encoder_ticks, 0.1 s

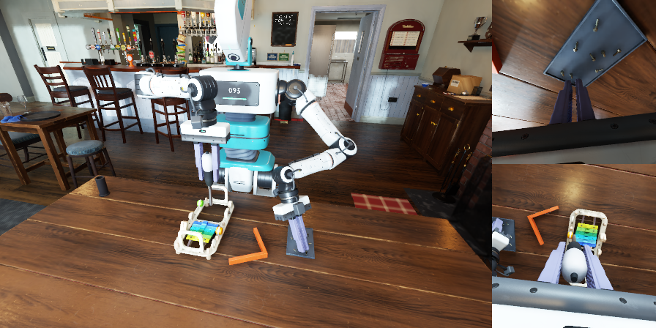R joints 100 5 -91 67 100 -94 62, 511 9 291, -1 0 -100, 0 -100 0, 34. L joints 32 45 -57 106 20 -90 95, 477 321 29, 35 35 -87, -71 71 0, 8. Torso joints 407. Base. Camera 1101 245 644, -88 -18 -45, -20 98 1
3190,2101,1009,2807,3185,980,2758,34,2408,2559,1400,3249,2281,1026,3133,8,407,0,0,2048

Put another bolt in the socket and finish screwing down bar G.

3191,2102,1009,2808,3185,979,2759,24,2403,2555,1397,3240,2273,1036,3135,9,407,0,0,2048
